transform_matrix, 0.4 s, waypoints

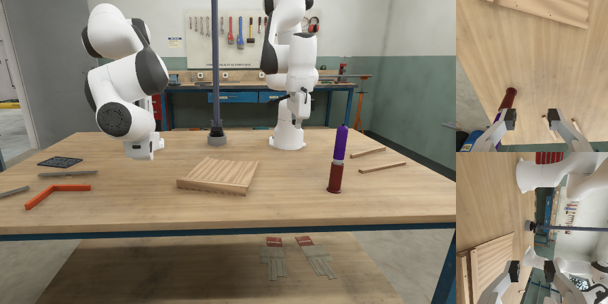R 533 -205 983, -95 0 -30, -30 -1 95, 31. L 451 277 972, 0 0 -100, -100 7 0, 40. Camera 1343 5 1186, -94 4 -33, 4 100 0
right matrix: 0.001 -0.304 -0.953 0.533 -1.000 -0.006 0.001 -0.205 -0.006 0.953 -0.304 0.983; gripper: 0.031
left matrix: -0.074 -0.997 0.000 0.451 -0.997 0.074 -0.005 0.277 0.005 0.000 -1.000 0.972; gripper: 0.040

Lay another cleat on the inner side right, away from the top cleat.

left matrix: 0.083 -0.997 -0.004 0.416 -0.997 -0.083 -0.003 0.431 0.003 0.004 -1.000 0.980
